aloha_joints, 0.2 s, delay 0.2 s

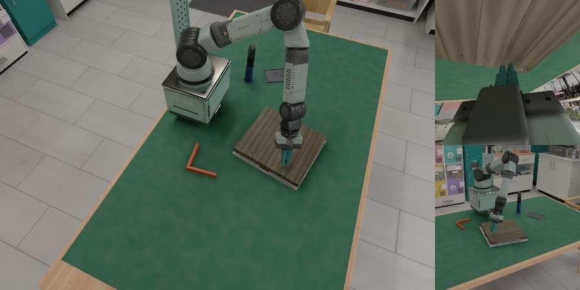R joints -19 57 -33 114 -139 -5 28, 462 -172 79, 17 -39 -90, 92 39 0, 6. Camera 463 -848 1108, -23 51 -83, 91 41 0
[-0.331, 0.994, -0.575, 1.989, -2.418, -0.094, 0.487, 0.06]

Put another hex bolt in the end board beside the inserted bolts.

[-0.302, 1.013, -0.561, 1.963, -2.418, -0.089, 0.476, 0.00]
